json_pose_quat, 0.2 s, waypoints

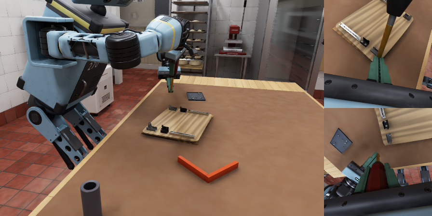R 480 -6 208, -14 40 -91, -25 -90 -36, 30. L 459 54 100, 23 -66 -72, -94 -33 0, 1. Base. Camera 662 -1072 426, -20 92 -35, 98 22 2
{"right": {"position": [0.480, -0.006, 0.208], "rotation": [0.194, -0.970, 0.113, 0.093], "gripper": 0.030}, "left": {"position": [0.459, 0.054, 0.100], "rotation": [0.216, 0.756, -0.537, 0.306], "gripper": 0.001}, "base": [0.000, 0.000, 0.000]}

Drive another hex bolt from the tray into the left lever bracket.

{"right": {"position": [0.479, -0.006, 0.209], "rotation": [0.185, -0.959, 0.187, 0.108], "gripper": 0.000}, "left": {"rotation": [0.217, 0.756, -0.534, 0.309], "gripper": 0.000}}
